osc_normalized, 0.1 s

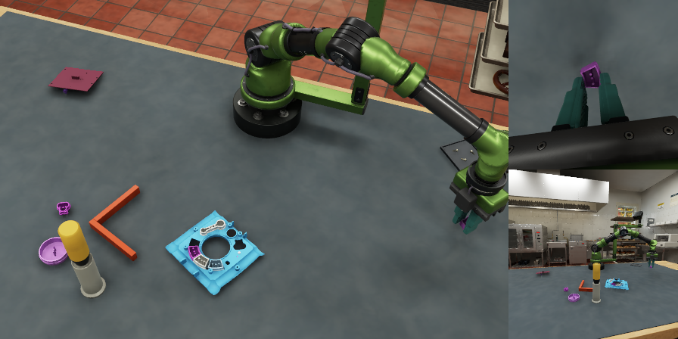R 207 499 53, -1 1 -100, 62 79 0, 19. Camera 990 333 993, -61 -23 -76, -35 94 0

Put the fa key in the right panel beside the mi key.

[0.050, -0.124, 0.021, -0.003, 0.009, -0.161, 1.00]
